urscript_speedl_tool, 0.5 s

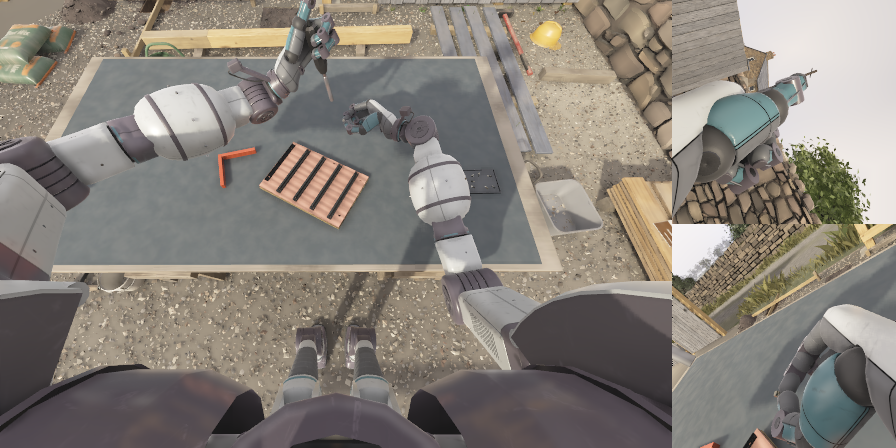R 24 597 593, -94 33 -6, -4 7 100, 0, tips 24 50 133, 28 65 135, 9 55 82. L 11 309 540, 84 -41 -36, -29 21 -93, 0, tips 87 -116 98, 31 -51 88, 7 -45 76. Base. Head 0 68. Camera 725, 0 93 38, 100 0 0

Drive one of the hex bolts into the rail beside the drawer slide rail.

speedl(in_tool([0.000, 0.000, 0.000, 0.00, 0.00, 0.00]), a=5) # right
rq_move(255) # right
set_thumb([0.000, 0.000, 0.000]) # right
set_index([0.000, 0.000, 0.000]) # right
set_middle([0.000, 0.000, 0.000]) # right
speedl(in_tool([-0.121, -0.019, -0.018, 0.32, 0.05, 0.10]), a=5) # left
rq_move(255) # left
set_thumb([0.000, 0.000, 0.000]) # left
set_index([0.000, 0.000, 0.000]) # left
set_middle([0.000, 0.001, -0.002]) # left
set_base([0.000, 0.000, 0.000])
set_head([0.00, 0.00])
